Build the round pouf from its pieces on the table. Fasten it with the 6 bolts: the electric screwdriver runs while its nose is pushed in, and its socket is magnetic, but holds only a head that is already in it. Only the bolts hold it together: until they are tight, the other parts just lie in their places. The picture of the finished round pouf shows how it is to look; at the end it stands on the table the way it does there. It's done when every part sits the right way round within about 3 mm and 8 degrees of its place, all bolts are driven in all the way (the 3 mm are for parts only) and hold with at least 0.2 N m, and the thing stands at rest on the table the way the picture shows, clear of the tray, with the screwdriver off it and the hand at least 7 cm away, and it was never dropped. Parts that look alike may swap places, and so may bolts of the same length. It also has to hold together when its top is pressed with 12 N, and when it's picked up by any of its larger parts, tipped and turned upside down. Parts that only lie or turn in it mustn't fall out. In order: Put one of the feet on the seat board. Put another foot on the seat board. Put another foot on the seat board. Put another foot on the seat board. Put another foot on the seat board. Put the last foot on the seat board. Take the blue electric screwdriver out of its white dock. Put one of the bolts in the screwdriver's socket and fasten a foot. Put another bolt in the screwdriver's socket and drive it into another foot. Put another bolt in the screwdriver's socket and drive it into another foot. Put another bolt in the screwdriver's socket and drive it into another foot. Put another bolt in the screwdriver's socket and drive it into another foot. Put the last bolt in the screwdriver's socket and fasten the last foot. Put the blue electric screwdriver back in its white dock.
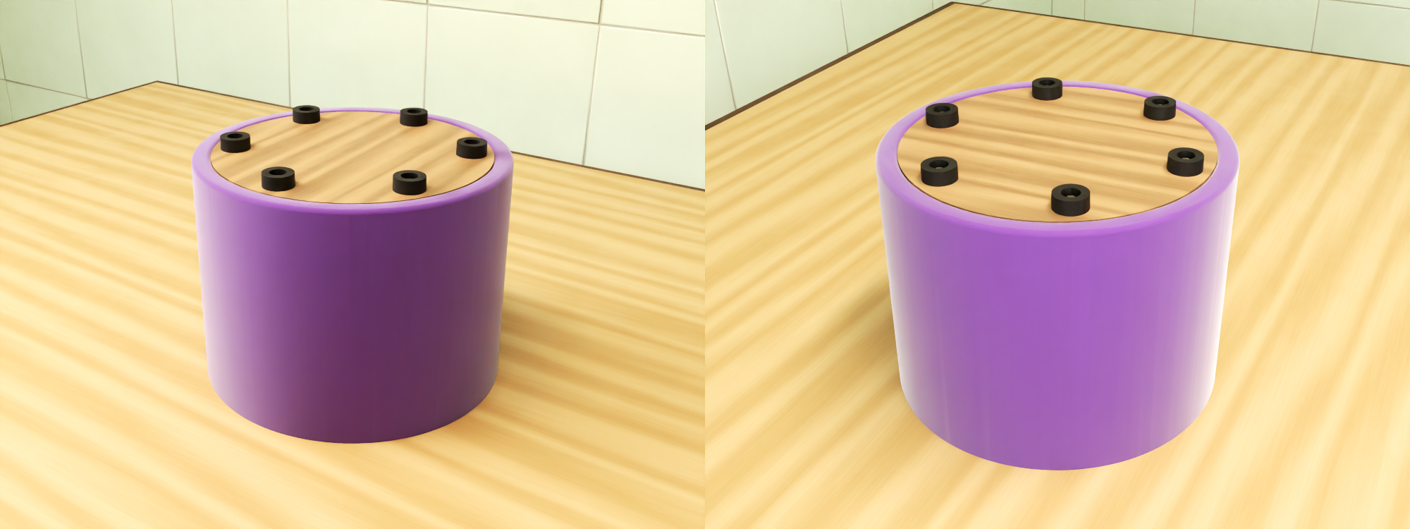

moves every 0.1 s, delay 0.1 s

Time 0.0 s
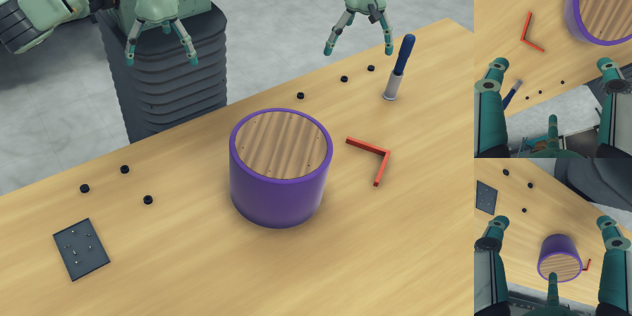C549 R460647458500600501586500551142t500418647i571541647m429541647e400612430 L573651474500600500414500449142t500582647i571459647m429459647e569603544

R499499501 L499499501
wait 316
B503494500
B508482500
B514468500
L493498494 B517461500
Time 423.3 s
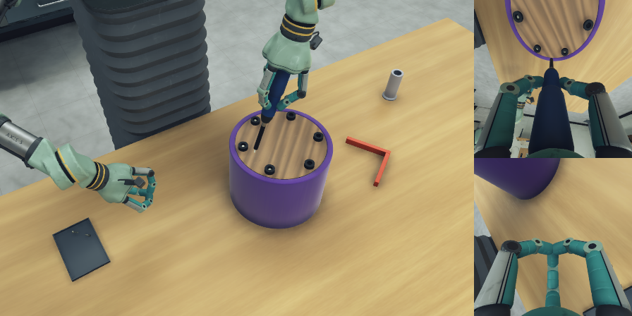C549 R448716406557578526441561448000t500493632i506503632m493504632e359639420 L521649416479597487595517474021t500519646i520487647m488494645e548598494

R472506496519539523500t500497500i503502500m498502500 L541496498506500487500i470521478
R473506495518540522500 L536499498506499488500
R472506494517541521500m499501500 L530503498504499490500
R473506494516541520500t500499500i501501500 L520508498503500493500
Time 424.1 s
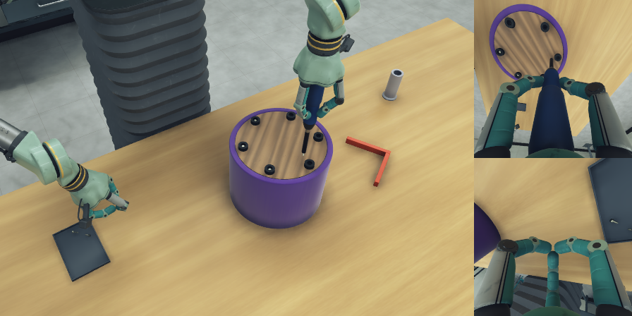C549 R429721401536592516414526543006t500489633i510506632m491506632e353631419 L540653414499600498597500475021t500519646i520487647m488494645e541593487

R473507496508545517500t500499500m499501500
R473507497507545516500 L500498503
R473507498505546515500t500499500i501500500m499501500
R473506497504546515500 Lt501475485
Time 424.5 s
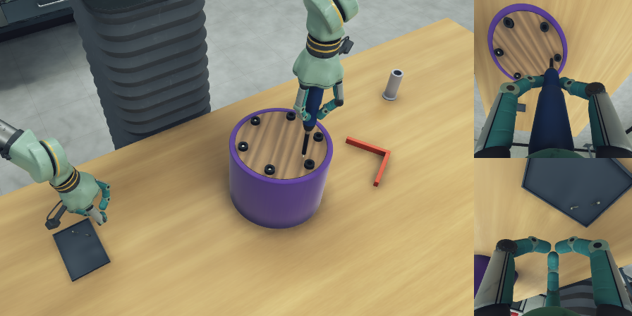C549 R418725398522597510452502588009t500488633i510506632m490506632e351630420 L540654414499600497597500475021t500519646i520487647m488494645e541594487

R473506497502547514500t500499500i501501500m499500500 Lt501475485
R473507496501546513500 Lt501475485
R474508496499545512500e500503500
R476510495499539510500
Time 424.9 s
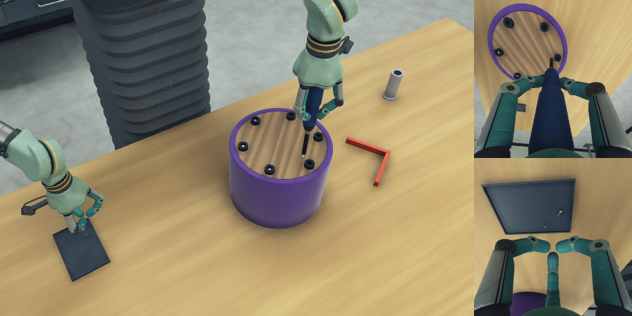C549 R407728397509600504507495600011t500487633i511507632m489507632e349631421 L540654414499600497597500475021t500519646i520487647m488494645e541594487

R481513496498531508500i501500500
R487514498499521506500
R494513500499512503500
R497511501
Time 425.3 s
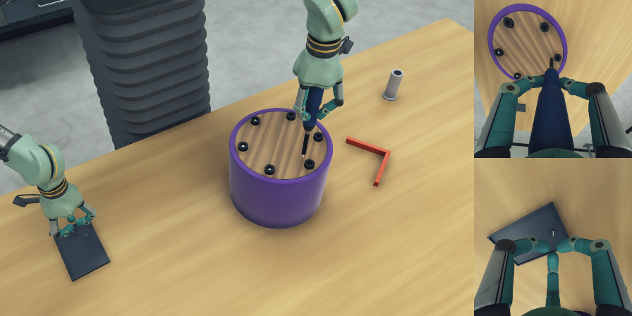C549 R401733395501600501542499591011t500486633i512507633m489506632e349633421 L540654414499600497597500475021t500519646i520487647m488494645e541594487

R499508501
hold
hold
Lt501475486
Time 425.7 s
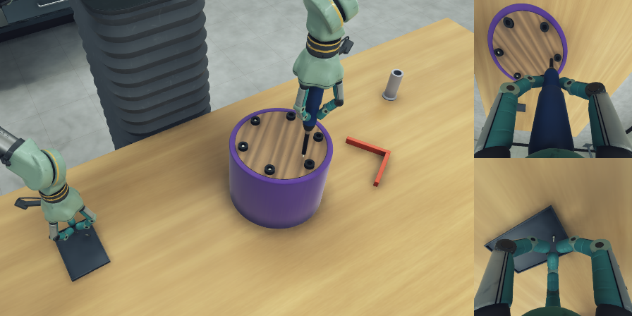C549 R400736394500600500544500590011t500486633i512507633m489506632e350635422 L540654414499600497597500475021t500519646i520487647m488494645e541594487

Lt501475486
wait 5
Li470522478
Lt501475486m527513480
Lt501475486
Lt501475486
Lt501475486
Lt501475486
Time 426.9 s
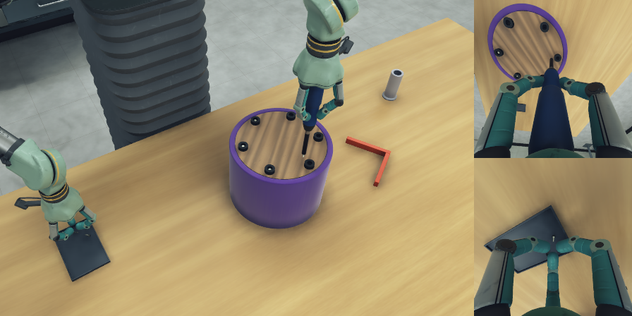C549 R400736394500600500544500590011t500486633i512507633m489506632e350635422 L540654414499600497597500475021t500519646i520487647m488494645e541594487

Lt501475486
Lt501475486
Lt501475486
Lt501475486
L500498502t501475486
L502498501t501475486
L504498498t501475486
L507499496499500500500t501475486
L508500494t501475486
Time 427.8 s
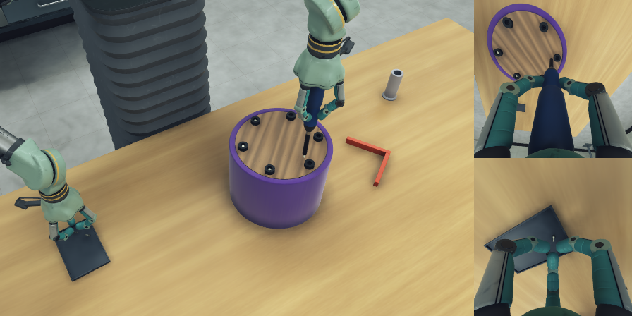C549 R400736394500600500544500590011t500486633i512507633m489506632e350635422 L540654414499600497597500475021t500519646i520487647m488494645e540594487

L509501495t501475486
L507501497499500500500t501475486
L504501500t501475485
L501501502t501475485
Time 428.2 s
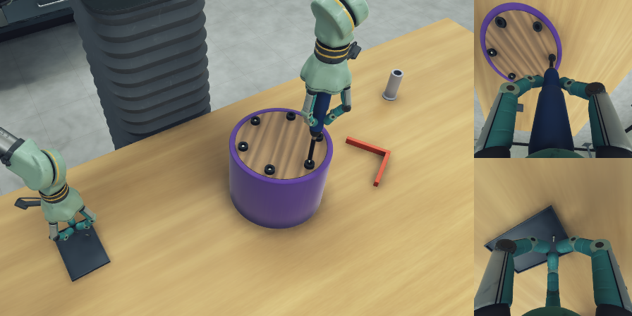C549 R400736394500600500544500590011t500486633i512507633m489506632e350635422 L543655411499600497597500475021t500519646i520487647m488494645e538596484

Lt501475485
Lt501475485
Lt501475485
Lt501475485
Lt501475485
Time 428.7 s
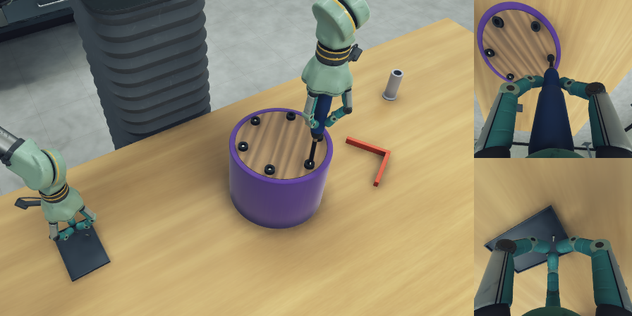C549 R400736394500600500544500590011t500486633i512507633m489506632e350635422 L544656411499600496597500475021t500519646i520487647m488494645e538596484

Lt501475485
Lt501475485
Lt501475485m526513480
Lt501475485
Lt501475485
Lt501475485
Lt501475485
L498497504t501475485
Lt501475486
Lt501475486
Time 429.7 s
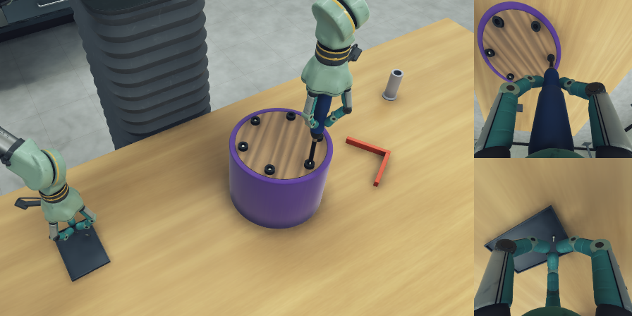C549 R400736394500600500544500590011t500486633i512507633m489506632e350635422 L544656411499600496597500475021t500519646i520487647m488494645e538596484

Lt501475486
Lt501475485
Lt501475485
Lt501475486
Lt501475486m526513481
Lt501475486
Lt501475486
Lt501475486
Lt501475486
Lt501475486
Lt501475486
L500500503t501475486
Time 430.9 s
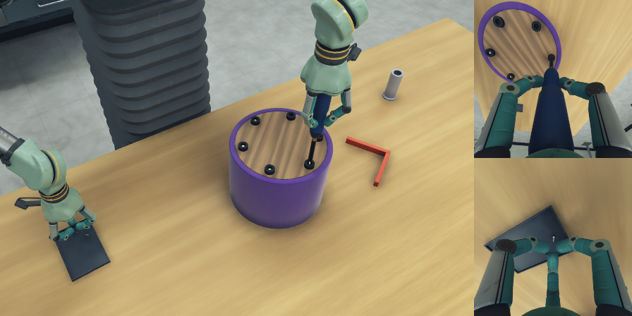C549 R400736394500600500544500590011t500486633i512507633m489506632e350635422 L543656411499600496597500475021t500519646i520487647m488494645e538596485

L501504504t501475486
L501504504t501475485i469521477
Lt501475485
Lt501475486
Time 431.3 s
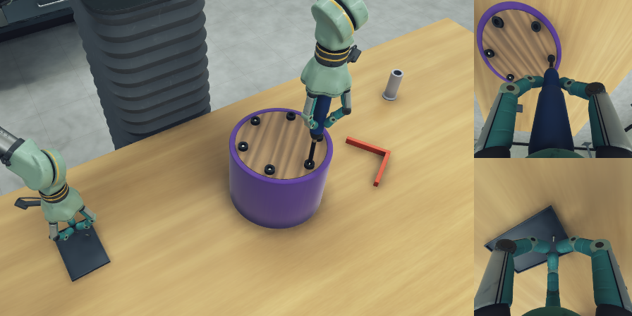C549 R400736394500600500544500590011t500486633i512507633m489506632e350635422 L544657411499600496597500475021t500519646i520487647m488494645e538597485

Lt501475486i469522477m526512481
Lt501475486
Lt501475485
L499498503t501475485
Lt501475485
Lt501475485
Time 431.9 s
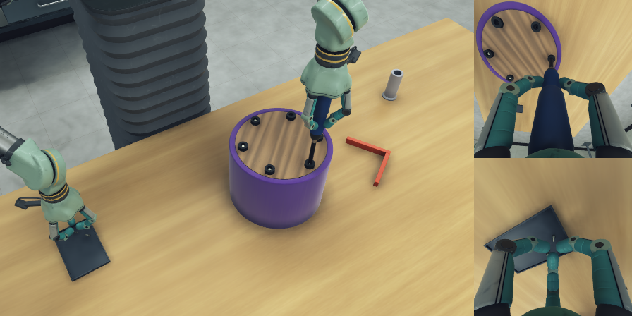C549 R400736394500600500544500590011t500486633i512507633m489506632e350635422 L544657411499600496597500475021t500519646i520487647m488494645e539597485

Lt501475485i470522477
Lt501475485
Lt501475485
Lt501475485
L500498503t501475485
Lt501475485
L500499502t501475485
Lt501475485
L499500502t501475485
Lt501475485
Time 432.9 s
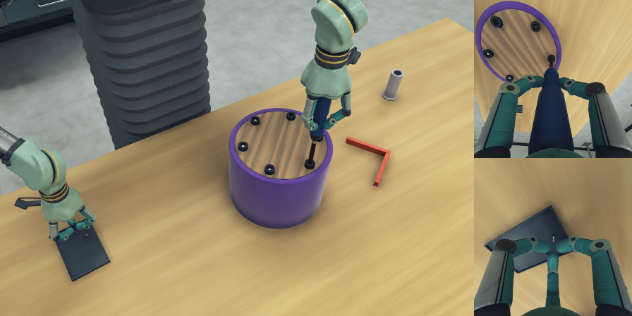C549 R400736394500600500544500590011t500486633i512507633m489506632e350635422 L544658411499600496597500475021t500519646i520487647m488494645e538597485

Lt501475485
Lt501475485
Lt501475485
Lt501475485
Lt501475485
Lt501475485
Lt501475485
L499499503t501475485
Lt501475485
Lt501475486
L500500503t501475486m525512482
Lt501475486
Lt501475486
Lt501475486i469522477
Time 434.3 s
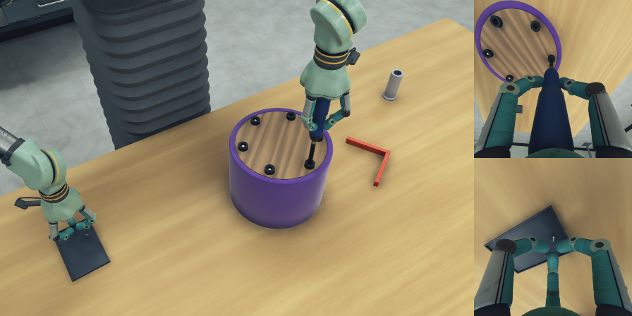C549 R400736394500600500544500590011t500486633i512507633m489506632e350635422 L543658411499600496597500475021t500519646i520487647m488494645e538597485

Lt501475486
Lt501475486
Lt501475486
Lt501475486
Lt501475486
Lt501475486
Lt501475486
Lt501475486
L499499504t501475486
L498499504t501475486
L497499504t501475486
L497499502t501475486
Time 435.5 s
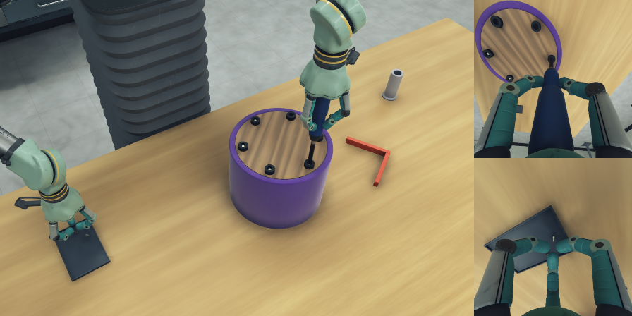C549 R400736394500600500544500590011t500486633i512507633m489506632e350635422 L543658411499600496597500475021t500519646i520487647m488494645e539597485

L498498501t501475486
L500498500t501475486
L501498500t501475486
L502498502t501475486
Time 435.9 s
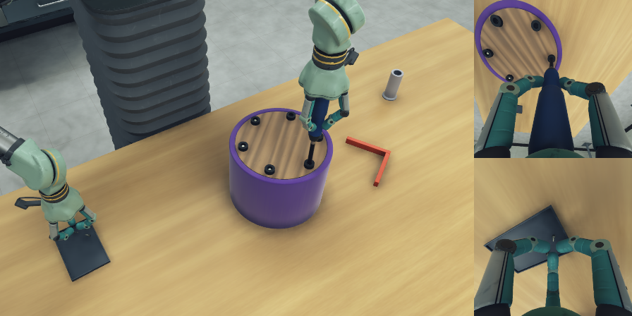C549 R400736394500600500544500590011t500486633i512507633m489506632e350635422 L543658411500600496597499475021t500519646i520487647m489494645e538597484

L502498504t501475486
L502498506t501475486
L500498506t501475486
L498498505t501475486
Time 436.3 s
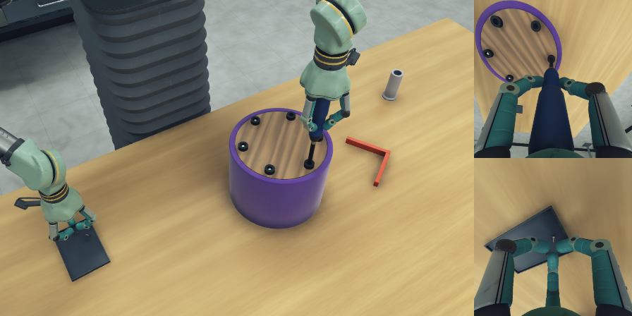C549 R400736394500600500544500590011t500486633i512507633m489506632e350635422 L543658411499600496597500475021t500519646i520487647m488494645e538597484

L497498503t501475486
L497498501t501475485i469522476
L499498500t501475485
L500498500t501475486i469522477
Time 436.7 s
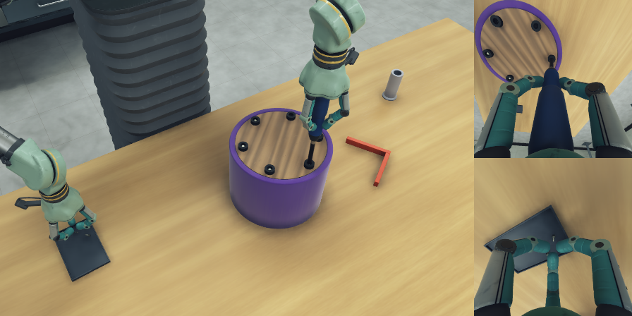C549 R400736394500600500544500590011t500486633i512507633m489506632e350635422 L543658411499600496597500475021t500519646i520487647m488494645e539597485

L502498502t501475486
L502498504t501475486
L502498505t501475486
L500498505t501475486
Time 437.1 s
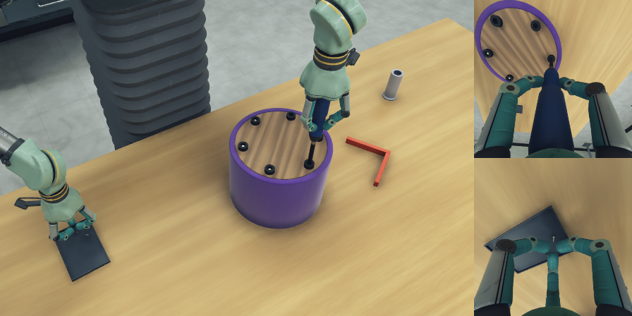C549 R400736394500600500544500590011t500486633i512507633m489506632e350635422 L543658411499600496597500475021t500519646i520487647m489494645e538597484

L499498504t501475486
L498498503t501475486
L498498502t501475486
L498497501t501475486
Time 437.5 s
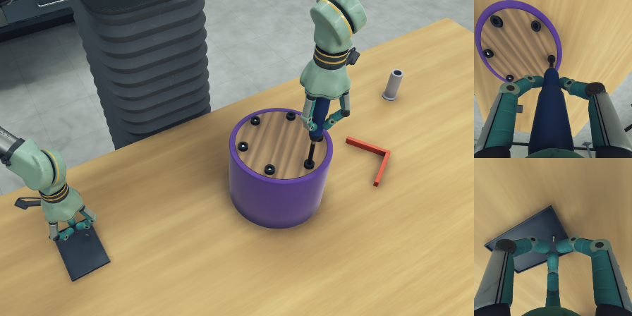C549 R400736394500600500544500590011t500486633i512507633m489506632e350635422 L543658411499600496597500475021t500519646i520487647m488494645e539597485

L500497501t501475486m524512483
L501498501t501475486
Lt501475486
L501499503t501475486
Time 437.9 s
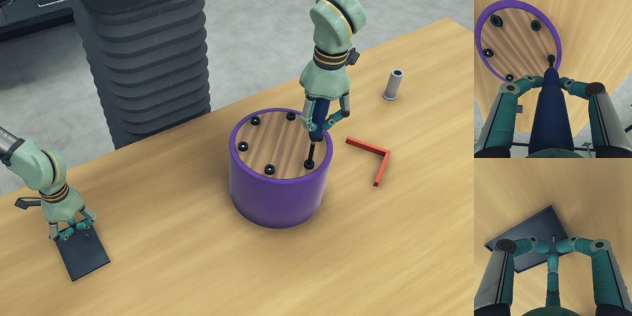C549 R400736394500600500544500590011t500486633i512507633m489506632e350635422 L543658411499600496597500475021t500519646i520487647m488494645e538597484

Lt501475486
L500499503t501475486
L499499503t501475486
Lt502475486
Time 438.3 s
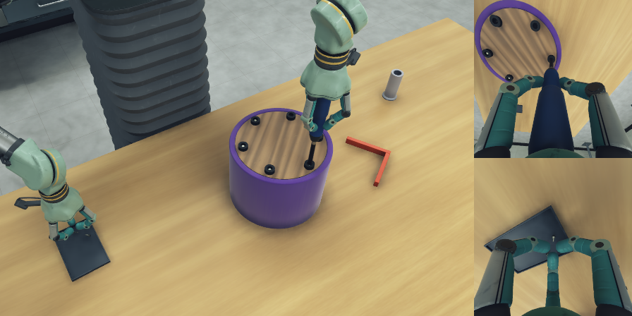C549 R400736394500600500544500590011t500486633i512507633m489506632e350635422 L543658411499600496597500475021t500519646i520487647m488494645e538597484

Lt502475486
Lt502475486
Lt502475486
Lt502475486
Lt502475486
Lt502475486m524511483
Lt502475486
Lt502475486
Lt502475486
L499499502t502475486
L497499502t502475486
L498499502t502475486
L500499502t502475486
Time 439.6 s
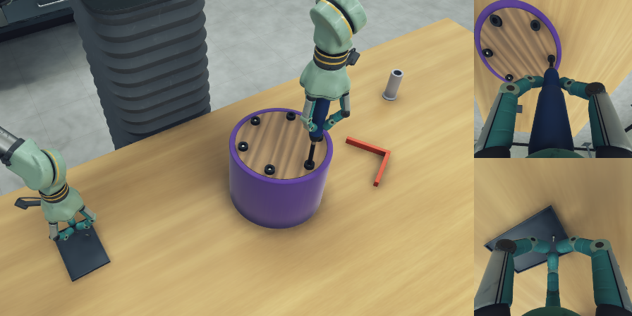C549 R400736394500600500544500590011t500486633i512507633m489506632e350635422 L543658410499600496597500475021t500519646i520487647m488494645e538597484

L502499502t502475486
L503499504t502475486
L502499505t502475486
L501499507t502475486
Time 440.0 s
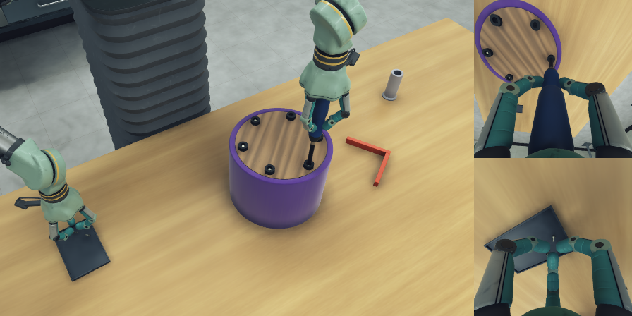C549 R400736394500600500544500590011t500486633i512507633m489506632e350635422 L543658410499600496597500475021t500519646i520487647m488494645e537597484

L498499506t502475486
L497499504t502475486
L497498502t502475485i469523476
L498498501t502475486
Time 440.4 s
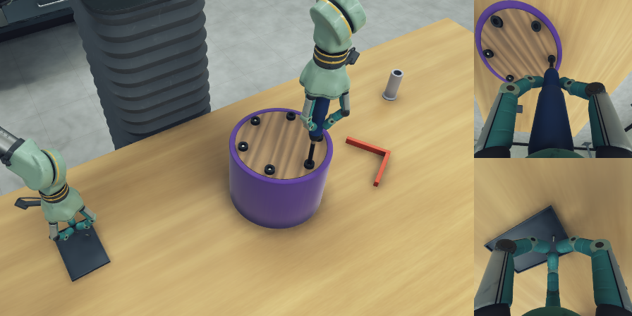C549 R400736394500600500544500590011t500486633i512507633m489506632e350635422 L543658411499600496597500475021t500519646i520487647m488494645e539597485

L499498500t502475486i469522477
L501498501t502475486
L502499503t502475486
L502499505t502475486
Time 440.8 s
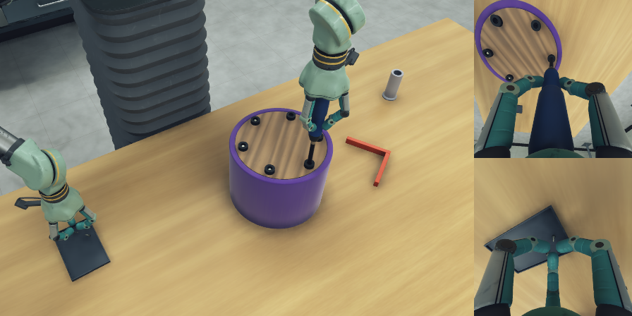C549 R400736394500600500544500590011t500486633i512507633m489506632e350635422 L543658411499600496597500475021t500519646i520487647m489494645e538597484

L500499505t502475486
L499499505t502475486
L498499503t502475486
L497499502t502475486m524511484
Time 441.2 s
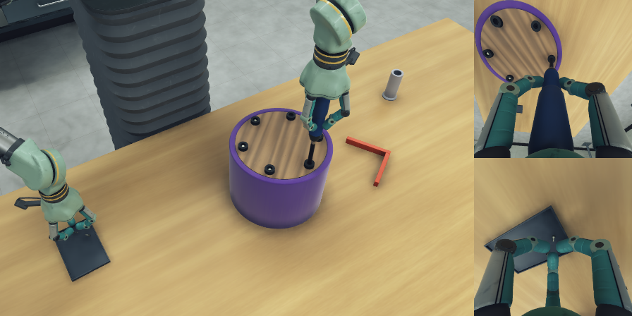C549 R400736394500600500544500590011t500486633i512507633m489506632e350635422 L543658411499600496597500475021t500519646i520487647m488494645e539597485

L498499501t502475486
L499499500t502475486
L501499501t502475486
L502499502t502475486
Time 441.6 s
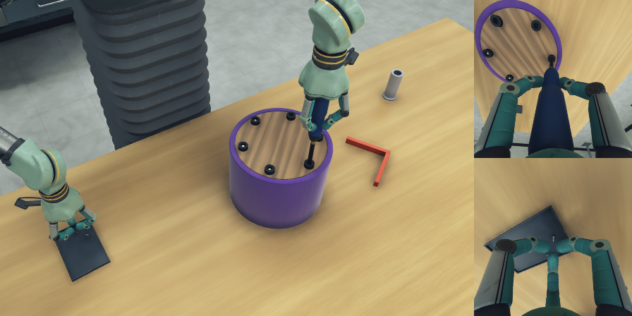C549 R400736394500600500544500590011t500486633i512507633m489506632e350635422 L543658411500600496597499475021t500519646i520487647m489494645e538597484

L502499504t502475486m523511484
Lt502475486
L500499505t502475486
L499499504t502475486
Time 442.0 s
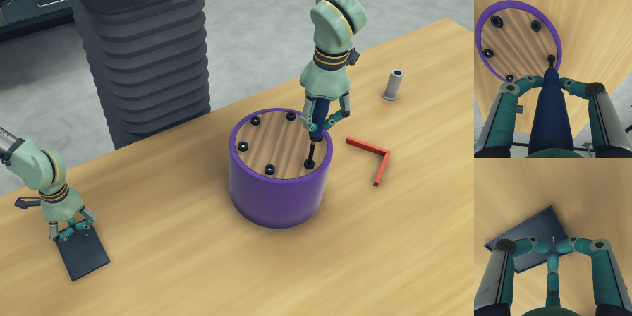C549 R400736394500600500544500590011t500486633i512507633m489506632e350635422 L543658411499600496597500475021t500519646i520487647m488494645e538597484

Lt502475486
L499499502t502475486
L500499502t502475486
Lt502475486
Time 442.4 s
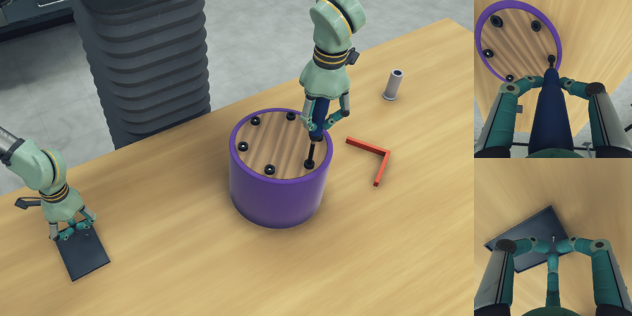C549 R400736394500600500544500590011t500486633i512507633m489506632e350635422 L543658411499600496597500475021t500519646i520487647m488494645e539597485

Lt502475486
Lt502475486
Lt502475485
Lt502475485
Lt502475485
Lt502475485
Lt502475485
Lt502475485
Lt502475485
Lt502475485
Lt502475485
L500501502t502475485
L500504502t502475485i469523476
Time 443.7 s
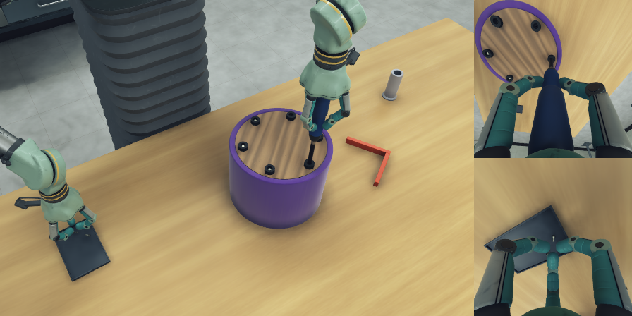C549 R400736394500600500544500590011t500486633i512507633m489506632e350635422 L543658411499600496597500475021t500519646i520487647m488494645e538597485

L499507503t502475486
L499509503t502475486
R501499501 L500511503t502475486
L500512502t502475486
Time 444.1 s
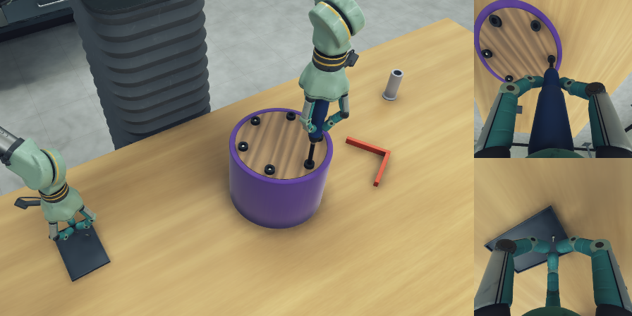C549 R400736395500600500544500590011t500486633i512507633m489506632e350635422 L543659411499600496597499475021t500519646i520487647m488494645e538598485

L500515502t502475486
L500517502i469519479m527515479
L501519502
L501520502
